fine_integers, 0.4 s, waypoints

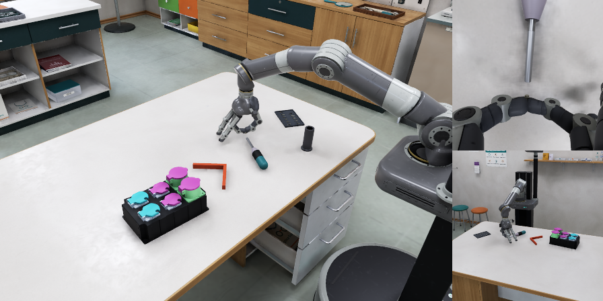R 750 94 34, -1 0 -100, 51 86 -1, 0, tips 0 -11 157, 30 114 166, 0 7 160, -30 107 170. Base. Camera -129 1197 915, 55 -61 -57, -74 -67 1
75038,9422,3446,-8253,-30190,98,0,0,-1064,15729,3034,11388,16608,0,657,15959,-3034,10713,17001,0,0,0

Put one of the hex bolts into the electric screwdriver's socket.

74091,9837,1812,-8336,-30201,473,0,0,-964,15629,3034,11179,16705,0,505,15909,-3034,10825,16936,1,0,-1
